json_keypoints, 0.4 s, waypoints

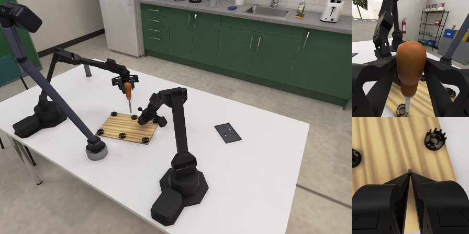R 281 -60 788, -8 53 -85, 99 14 -1, 2. L 307 26 973, -63 -76 -12, -77 64 1, 37. Camera -491 -757 1633, 68 40 -62, 52 -86 0
{"right": {"points": [291.0, -123.2, 889.3, 270.5, -61.6, 787.8, 292.0, -58.5, 787.7]}, "left": {"points": [383.6, 118.0, 986.9, 285.6, 44.4, 973.0, 329.1, 8.3, 972.5]}}

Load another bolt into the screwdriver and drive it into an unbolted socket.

{"right": {"points": [288.6, -126.2, 912.1, 262.0, -55.8, 818.2, 281.6, -52.3, 817.4]}, "left": {"points": [377.4, 127.4, 1046.7, 281.9, 51.4, 1032.7, 322.5, 18.4, 1032.8]}}
